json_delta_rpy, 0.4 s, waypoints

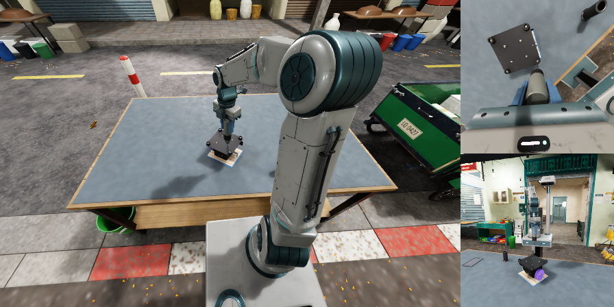R 505 105 300, 0 0 -100, -75 -67 0, 36. Base. Camera -1 143 758, 62 -6 -78, -10 -99 0

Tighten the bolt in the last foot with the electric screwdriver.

{"arm": {"position": {"x": 5.8, "y": -7.7, "z": -1.1}, "rotation": {"roll": -0.2, "pitch": -0.4, "yaw": 0.1}, "grip": 0.24}}
